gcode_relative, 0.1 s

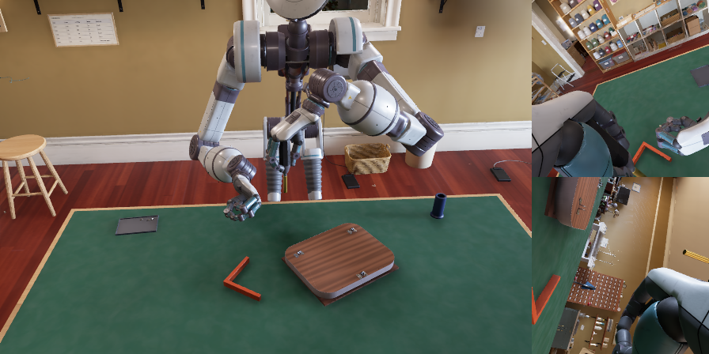R 664 -250 931, 81 -55 -18, 58 77 25, 0, tips 25 50 133, 28 65 135, 9 54 83. L 667 -78 1133, 1 -2 -100, -47 88 -2, 23, tips 21 -38 153, 33 -81 154, 9 -81 154. Base. Camera 1793 -144 1795, -85 0 -53, 2 100 -3

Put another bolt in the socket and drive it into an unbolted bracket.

T1 G91 G1 X-0.6 Y0.0 Z-0.4
T2 G91 G1 X1.2 Y-3.2 Z-0.9 A0.0 B0.0 C0.0 S8.1
